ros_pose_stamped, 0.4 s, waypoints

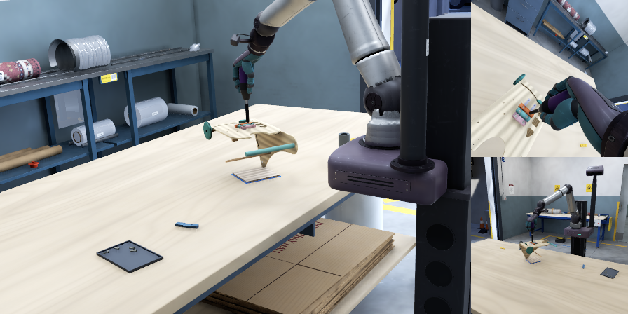R 626 -187 288, 0 -2 -100, 96 -29 0, 26, tips 15 25 124, 21 66 125, 4 66 125, -12 61 122, -28 62 109. Base. Camera -511 1321 622, 60 -75 -28, -79 -60 -6
pose: {position: {x: 0.6263, y: -0.1867, z: 0.2882}, orientation: {x: 0.804, y: 0.595, z: -0.006, w: 0.007}}
gripper: {position: 0.0258}
thumb: {thumb_x: 0.0151, thumb_y: 0.0253, thumb_z: 0.1241}
index: {index_x: 0.0206, index_y: 0.0660, index_z: 0.1254}
middle: {middle_x: 0.0036, middle_y: 0.0661, middle_z: 0.1249}
ring: {ring_x: -0.0125, ring_y: 0.0608, ring_z: 0.1219}
little: {little_x: -0.0275, little_y: 0.0624, little_z: 0.1093}
base: {forward: 0.0000, left: 0.0000, turn_left: 0.000}

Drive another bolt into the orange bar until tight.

pose: {position: {x: 0.6270, y: -0.1863, z: 0.2841}, orientation: {x: 0.804, y: 0.595, z: -0.007, w: 0.007}}
gripper: {position: 0.0105}
thumb: {thumb_x: 0.0177, thumb_y: 0.0591, thumb_z: 0.1111}
index: {index_x: 0.0199, index_y: 0.0468, index_z: 0.1191}
middle: {middle_x: 0.0047, middle_y: 0.0551, middle_z: 0.1209}
ring: {ring_x: -0.0125, ring_y: 0.0608, ring_z: 0.1220}
little: {little_x: -0.0275, little_y: 0.0623, little_z: 0.1093}
